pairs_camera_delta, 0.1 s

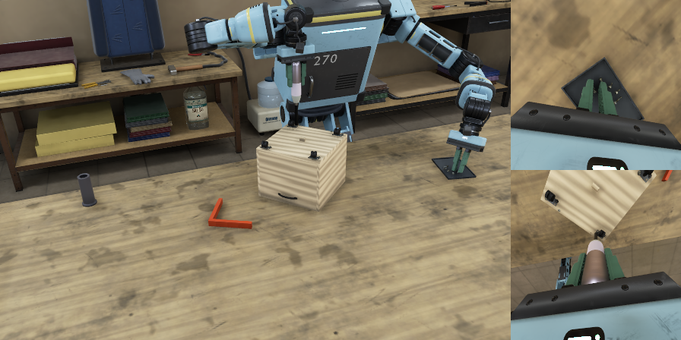R 132 -286 1648, 5 88 47, -95 18 -25, 32. L 690 -6 1724, -22 96 20, -73 -29 61, 11. Base. Camera 1622, -5 -88 -47

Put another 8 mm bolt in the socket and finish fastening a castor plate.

R: position x=+0 y=+3 z=+2 rotation rx=+0.2 ry=+0.0 rz=-0.2 grip=-32 | L: position x=+1 y=+3 z=+0 rotation rx=+0.0 ry=-0.1 rz=+0.0 | base forward=+0 left=+0 turn_left=+0.0
